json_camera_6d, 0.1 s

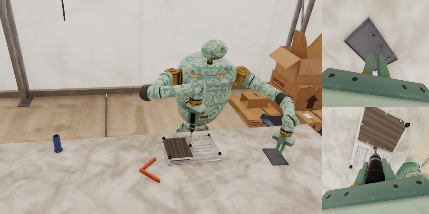R 180 85 1503, -5 87 49, -70 -38 61, 34. L 689 260 1571, -10 88 47, 70 40 -60, 11. Base. Camera 1013, 4 -87 -49
{"right": {"position": [0.180, 0.085, 1.503], "rotation": [-0.711, 0.313, -0.629, -0.701, -0.377, 0.605], "gripper": 0.034}, "left": {"position": [0.689, 0.260, 1.571], "rotation": [0.709, -0.264, 0.654, 0.697, 0.398, -0.596], "gripper": 0.011}, "base": [0.000, 0.000, 0.000]}

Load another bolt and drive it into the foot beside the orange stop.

{"right": {"position": [0.180, 0.084, 1.503], "rotation": [-0.711, 0.314, -0.629, -0.701, -0.377, 0.605], "gripper": 0.000}, "left": {"position": [0.700, 0.270, 1.573], "rotation": [0.602, -0.367, 0.709, 0.797, 0.329, -0.507], "gripper": 0.012}, "base": [0.000, 0.000, 0.000]}
